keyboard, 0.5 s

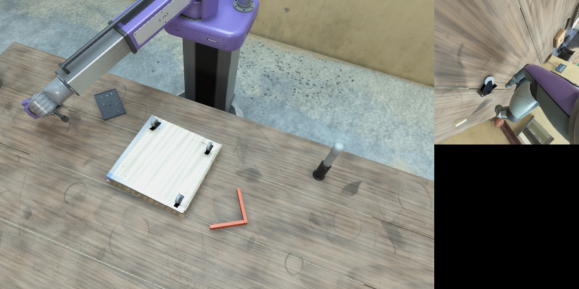R -611 1017 809, -5 46 88, -79 52 -32, 25, tips 15 17 122, 15 78 123, 6 36 87, -9 32 78, -18 33 70. Base. Camera 1107, 5 85 53, 100 -5 0

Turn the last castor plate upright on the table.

> f6 w1 k6 e6 j15 x1
